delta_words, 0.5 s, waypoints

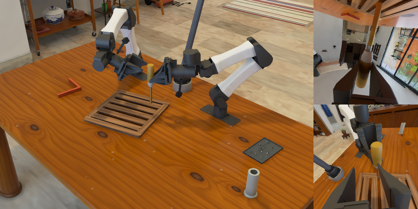R -75 789 1570, 88 41 -25, -28 0 -96, 62. L -32 831 1520, -99 5 15, -15 0 -99, 31. Camera 1026, -1 54 84, 100 2 0

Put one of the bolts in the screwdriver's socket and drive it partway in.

R right 0 L right 10 down 11 away 39 cw 8 close 10
